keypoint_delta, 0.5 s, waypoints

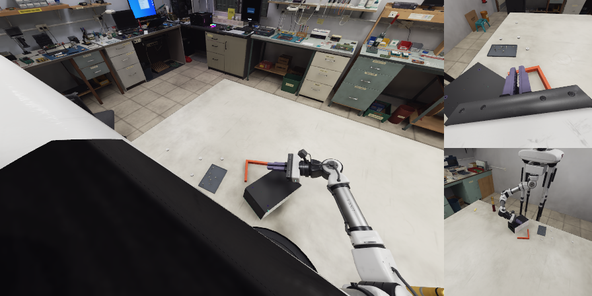R 217 574 375, -85 40 33, 29 -17 94, 6. Base. Head 35 50. Camera 711, 0 77 64, 100 0 0

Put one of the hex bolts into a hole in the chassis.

R545518477501460544506468530 B500500500 E499500
